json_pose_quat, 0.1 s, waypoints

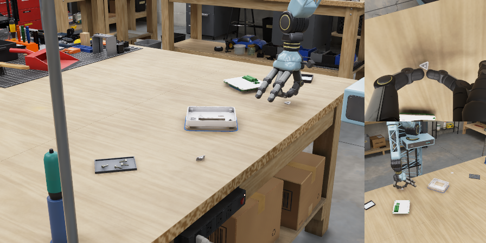R 590 -341 27, -3 10 -99, 23 97 9, 3, tips 0 -14 158, 30 124 157, 0 12 160, -30 124 157. Camera -187 1253 602, 59 -72 -36, -78 -63 -1
{"arm": {"position": [0.590, -0.341, 0.027], "rotation": [0.020, -0.117, -0.992, -0.046], "gripper": 0.003, "thumb": [0.000, -0.014, 0.158], "index": [0.030, 0.124, 0.157], "middle": [0.000, 0.012, 0.160], "ring": [-0.030, 0.124, 0.157]}}

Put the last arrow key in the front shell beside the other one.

{"arm": {"position": [0.587, -0.339, 0.017], "thumb": [0.000, -0.015, 0.157], "middle": [0.000, 0.012, 0.161], "ring": [-0.030, 0.124, 0.156]}}
